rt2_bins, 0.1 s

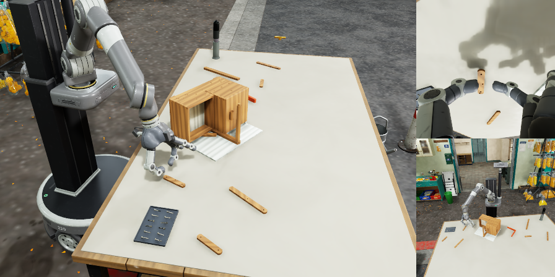R 644 -359 41, 26 -2 -97, 26 96 5, 26, tips 0 -26 158, 30 124 157, 0 24 160, -30 124 157. Base. Camera 1125 -1301 855, -27 79 -55, 95 33 0

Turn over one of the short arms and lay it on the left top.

0 128 128 127 128 128 128 210 128 128 128 128 128 128 128 128 128 128 128 128 128 128 128
